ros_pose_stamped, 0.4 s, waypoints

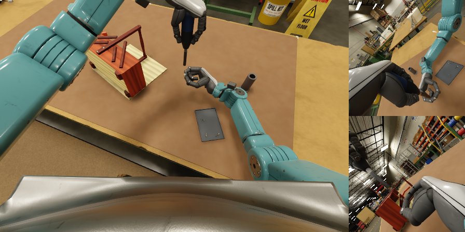R 544 -25 893, -14 99 7, 99 14 1, 0, tips 18 40 106, 19 52 107, 7 45 63. L 550 -35 1058, 5 -3 -100, -1 100 -3, 25, tips 18 -18 124, 25 -58 125, 6 -57 125. Base. Camera 127 1 1356, 46 1 -89, 2 -100 0
right_pose: {position: {x: 0.5435, y: -0.0247, z: 0.8926}, orientation: {x: -0.445, y: -0.515, z: -0.484, w: 0.550}}
right_gripper: {position: 0.0000}
right_thumb: {thumb_x: 0.0182, thumb_y: 0.0397, thumb_z: 0.1056}
right_index: {index_x: 0.0191, index_y: 0.0523, index_z: 0.1072}
right_middle: {middle_x: 0.0067, middle_y: 0.0448, middle_z: 0.0628}
left_pose: {position: {x: 0.5498, y: -0.0349, z: 1.0584}, orientation: {x: -0.007, y: 1.000, z: -0.015, w: 0.024}}
left_gripper: {position: 0.0247}
left_thumb: {thumb_x: 0.0181, thumb_y: -0.0180, thumb_z: 0.1244}
left_index: {index_x: 0.0246, index_y: -0.0585, index_z: 0.1253}
left_middle: {middle_x: 0.0059, middle_y: -0.0568, middle_z: 0.1251}
base: {forward: 0.0000, left: 0.0000, turn_left: 0.000}

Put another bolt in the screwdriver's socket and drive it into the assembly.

right_pose: {position: {x: 0.5472, y: -0.0184, z: 0.8936}, orientation: {x: -0.440, y: -0.481, z: -0.514, w: 0.558}}
right_thumb: {thumb_x: 0.0185, thumb_y: 0.0449, thumb_z: 0.1023}
right_index: {index_x: 0.0201, index_y: 0.0471, index_z: 0.1044}
right_middle: {middle_x: 0.0067, middle_y: 0.0446, middle_z: 0.0630}
left_pose: {position: {x: 0.5488, y: -0.0323, z: 1.0328}, orientation: {x: -0.007, y: 1.000, z: -0.015, w: 0.024}}
left_gripper: {position: 0.0099}
left_thumb: {thumb_x: 0.0174, thumb_y: -0.0329, thumb_z: 0.1225}
left_index: {index_x: 0.0230, index_y: -0.0517, index_z: 0.1232}
left_middle: {middle_x: 0.0055, middle_y: -0.0479, middle_z: 0.1202}
